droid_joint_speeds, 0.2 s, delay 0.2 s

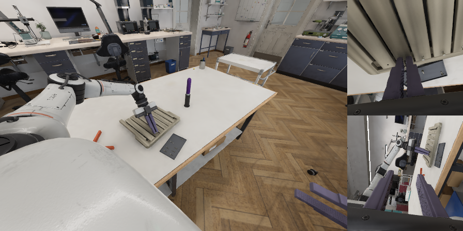R joints 54 65 -80 84 -4 71 -26, 433 -177 980, 0 100 0, 1 0 -100, 46. L joints 78 67 -107 64 131 -75 -117, 423 423 806, -10 -53 -84, 98 -19 0, 6. Torso joints 368. Base. Head 38 42. Camera 135 52 1344, 58 46 -67, 62 -78 0

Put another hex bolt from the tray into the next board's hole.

[0.00, 0.00, 0.00, 0.00, 0.00, 0.00, 0.00, 0.64, -0.01, -0.01, 0.00, -0.01, 0.00, 0.01, -0.01, 0.97, 0.000, 0.000, 0.000, 0.00, 0.00, 0.00]
